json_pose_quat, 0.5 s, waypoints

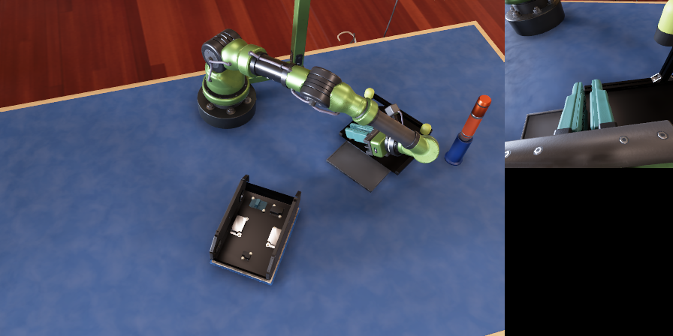R 211 304 42, -76 -48 -44, -54 84 0, 11. Camera 962 -178 1086, -55 15 -82, 26 97 0
{"arm": {"position": [0.211, 0.304, 0.042], "rotation": [0.510, 0.236, -0.814, 0.149], "gripper": 0.011}}

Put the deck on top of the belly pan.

{"arm": {"position": [0.210, 0.305, 0.053], "rotation": [0.510, 0.236, -0.814, 0.150], "gripper": 0.037}}
